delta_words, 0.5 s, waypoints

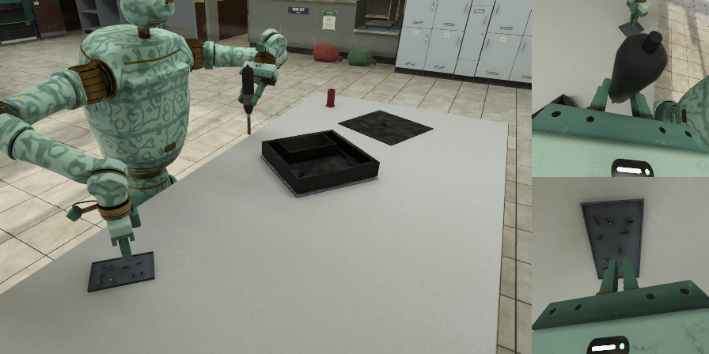R -334 601 672, 0 100 0, -44 0 90, 10. L -55 357 1092, -37 66 -65, -87 0 49, 35. Base. Camera 1407, 0 50 87, 100 0 0

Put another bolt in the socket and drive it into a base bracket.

R right 27 up 4 away 17 ccw 3 L up 1 away 1 tipaway 0 close 35 B500500500
